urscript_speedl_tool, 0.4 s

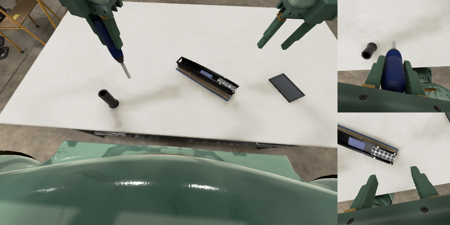R 308 232 306, -1 100 0, 100 1 -6, 60. L -151 206 281, 0 100 1, 94 0 -34, 32. Base. Camera 489, 0 93 36, 100 0 0

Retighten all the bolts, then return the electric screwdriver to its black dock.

speedl(in_tool([0.000, 0.000, 0.000, 0.00, 0.00, 0.00]), a=5) # right
rq_move(115) # right
speedl(in_tool([-0.138, -0.161, 0.007, 0.00, 0.01, -0.49]), a=5) # left
rq_move(254) # left
set_base([0.000, 0.000, 0.000])
